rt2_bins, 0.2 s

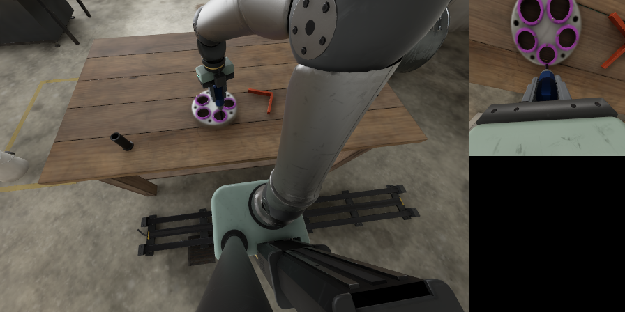R 439 143 187, 0 -1 -100, 34 -94 1, 33. Base. Camera -9 142 631, 40 -5 -91, -13 -99 0

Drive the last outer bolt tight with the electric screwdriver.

0 128 128 125 128 128 128 201 128 128 128
